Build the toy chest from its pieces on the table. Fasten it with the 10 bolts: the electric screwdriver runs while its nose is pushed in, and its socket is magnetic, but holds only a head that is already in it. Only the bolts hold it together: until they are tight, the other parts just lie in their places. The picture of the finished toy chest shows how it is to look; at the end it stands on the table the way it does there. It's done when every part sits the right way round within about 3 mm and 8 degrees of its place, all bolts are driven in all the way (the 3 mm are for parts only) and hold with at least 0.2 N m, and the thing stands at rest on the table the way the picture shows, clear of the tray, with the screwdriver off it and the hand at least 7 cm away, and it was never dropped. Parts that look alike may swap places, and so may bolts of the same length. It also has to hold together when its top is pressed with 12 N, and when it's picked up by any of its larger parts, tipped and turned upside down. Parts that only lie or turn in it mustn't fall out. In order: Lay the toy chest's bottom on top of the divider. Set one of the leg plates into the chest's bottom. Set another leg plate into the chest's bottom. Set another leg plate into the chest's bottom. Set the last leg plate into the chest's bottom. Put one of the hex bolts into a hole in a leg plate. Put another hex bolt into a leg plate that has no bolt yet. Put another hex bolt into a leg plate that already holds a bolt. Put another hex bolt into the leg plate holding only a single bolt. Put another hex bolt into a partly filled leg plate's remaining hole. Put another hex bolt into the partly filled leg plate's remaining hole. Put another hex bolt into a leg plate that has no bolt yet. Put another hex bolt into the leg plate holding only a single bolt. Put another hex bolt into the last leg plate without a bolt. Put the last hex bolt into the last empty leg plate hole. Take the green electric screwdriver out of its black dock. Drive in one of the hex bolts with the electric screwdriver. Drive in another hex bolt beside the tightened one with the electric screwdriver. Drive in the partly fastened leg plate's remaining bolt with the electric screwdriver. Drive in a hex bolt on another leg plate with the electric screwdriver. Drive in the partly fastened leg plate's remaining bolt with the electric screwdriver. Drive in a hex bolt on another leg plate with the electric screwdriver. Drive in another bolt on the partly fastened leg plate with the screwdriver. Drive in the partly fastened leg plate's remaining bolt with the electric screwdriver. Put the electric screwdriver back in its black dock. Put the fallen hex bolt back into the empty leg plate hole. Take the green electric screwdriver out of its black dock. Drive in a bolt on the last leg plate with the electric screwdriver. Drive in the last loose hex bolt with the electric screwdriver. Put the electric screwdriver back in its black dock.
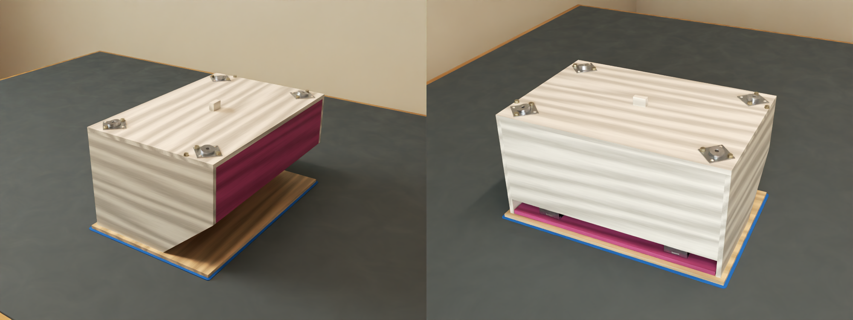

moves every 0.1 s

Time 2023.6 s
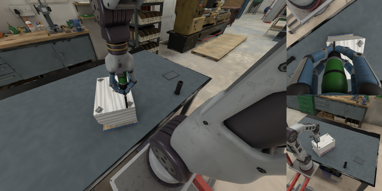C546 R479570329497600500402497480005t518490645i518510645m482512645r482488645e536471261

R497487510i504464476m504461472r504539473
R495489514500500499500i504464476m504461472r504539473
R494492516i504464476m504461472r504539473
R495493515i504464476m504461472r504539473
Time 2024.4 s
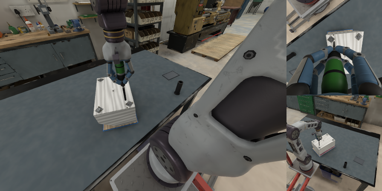C546 R477565337498600500402498480005t518490645i518510645m482512645r482488645e531470266

Ri504464476m504461472r504539473
Ri504464476m504461472r504539473
Ri504464476m504461472r504539473
R500499500500500499500i504464476m504461472r504539473
Ri504464476m504461472r504539473
Ri504464476m504461472r504539473
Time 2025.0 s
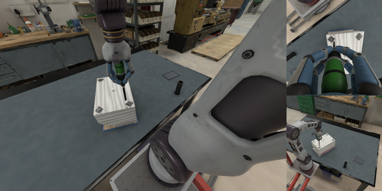C546 R477565337499600500402499480005t518490645i518510645m482512645r482488645e531470267

Ri504464476m504461472r504539473
Ri504464476m504461472r504539473
Ri504464476m504461472r504539473
Ri504464476m504461472r504539473
Ri504464476m504461472r504539473
Ri504464476m504461472r504539473
Ri504464476m504461472r504539473
Rt498525485i504464476m504461472r504539472
Ri504464476m504461472r504539472
Ri504464476m504461472r504539473
Ri504464476m504461472r504539473
Ri504464476m504461472r504539473
Ri504464476m504461472r504539473
Ri504464476m504461472r504539473
Ri504464476m504461472r504539473
Ri504464476m504461472r504539473
Ri504464476m504461472r504539473
Ri504464476m504461472r504539473
Ri504464476m504461472r504539473
Ri504464476m504461472r504539473
Ri504464476m504461472r504539473
Ri504464476m504461472r504539473
Ri504464476m504461472r504539473
Ri504464476m504461472r504539473
Ri504464476m504461472r504539473
Ri504464476m504461472r504539472
Ri504464476m504461472r504539472
Ri504464476m504461472r504539473
Ri504464476m504461472r504539473
Ri504464476m504461472r504539473
Ri504464476m504461472r504539472
Ri504464476m504461472r504539472
Ri504464476m504461472r504539473
Ri504464476m504461472r504539473
Ri504464476m504461472r504539473
Ri505464476m504461472r504539472
Ri505464476m504461472r504539472
Ri505464476m504461472r504539472
Ri505464476m504461472r504539473
Rt497525486i505464476m504461472r504539473
Ri505464476m504461472r504539472
Ri505464476m504461472r504539472
Ri505464475m504461471r504539472
Ri505464475m504461471r504539472
Ri505464475m504461471r504539472
Ri505464475m504461471r504539472
Ri505464476m504461472r504539472
Ri505464476m504461472r504539472
Ri505464475m504461471r504539472
Ri505464475m504461471r504539472
Ri505464475m504461472r504539472
Ri505464476m504461472r504539472
Ri505464476m504461472r504539472
Ri505464475m504461472r504539472
Ri505464475m504461472r504539472
Ri505464475m504461472r504539472
Ri505464475m504461472r504539472
Ri505464475m504461472r504539472
Rt497525485i505464475m504461472r504539472
Ri505464475m504461472r504539472
Ri505464475m504461472r504539472
Ri505464475m504461472r504539472
Ri505464475m504461472r504539472
Ri505464475m504461472r504539472
Ri505464475m504461472r504539472
Ri505464475m504461472r504539472
Ri505464475m505461472r504539472
Ri505464475m505461472r504539472
Ri505464475m505461472r505539472
Ri505464475m505461472r505539472
Ri505464475m505461472r505539472
R501499499i505464475m505461472r505539472
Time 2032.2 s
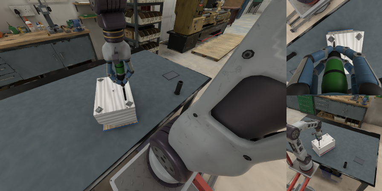C546 R477565337499600500402499480004t519490645i518510645m482512645r482488645e531470267

R501500498i505464475m505461472r505539472
R501501496i505464475m505461472r505539472
R501502494i505464475m505461472r505539472
R502503492i505464475m505461472r505539472
